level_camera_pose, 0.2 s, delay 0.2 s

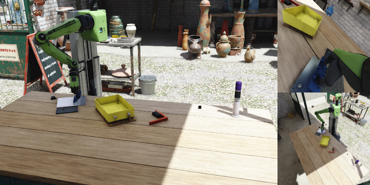R -479 769 1954, -4 99 12, 15 12 -98, 30, tips 15 16 124, 14 77 125, 6 45 63, -10 43 56. Base. Camera 1590, -1 37 93, 100 3 0
R380692738496599512515512402030t500500500i500500500m500500500r500500500 B500500500

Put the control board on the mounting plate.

R380693739496599512516512402015t501514498i501486498m500500501
